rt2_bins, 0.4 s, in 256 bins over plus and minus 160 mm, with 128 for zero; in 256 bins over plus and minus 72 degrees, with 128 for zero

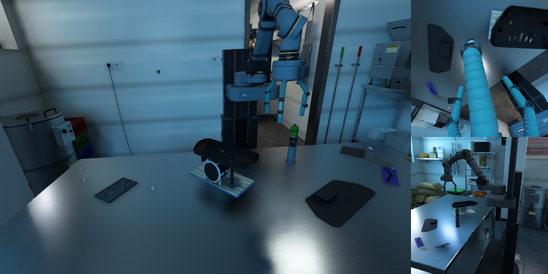R 592 19 293, 0 0 -100, 0 -100 0, 128. Base. Camera 1290 -291 512, -93 2 -37, 5 100 -5

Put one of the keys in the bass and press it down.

0 128 128 128 128 128 128 0 127 31 128
